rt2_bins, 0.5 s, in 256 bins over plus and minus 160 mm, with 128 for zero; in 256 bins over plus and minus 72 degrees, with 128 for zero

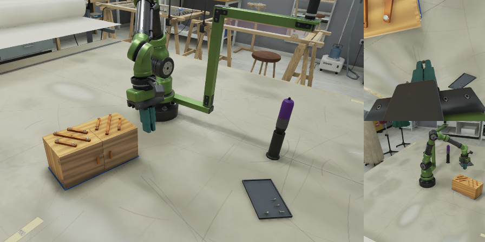R 325 190 916, 4 16 -99, -96 27 0, 6. Camera 879 607 1348, -75 -42 -51, -52 85 6

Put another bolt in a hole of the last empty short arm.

0 153 71 145 107 135 98 254
